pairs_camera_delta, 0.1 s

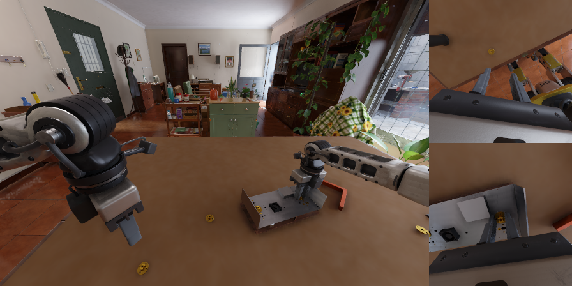R 346 209 576, -1 89 46, 96 -12 25, 20. L -165 160 271, 1 89 46, 77 29 -57, 43. Base. Head -1 27. Camera 496, 0 -89 -46

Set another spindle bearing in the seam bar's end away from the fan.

R: position x=+0 y=-3 z=-1 rotation rx=-0.1 ry=-0.1 rz=+0.1 grip=-1 | L: position x=+0 y=+0 z=+0
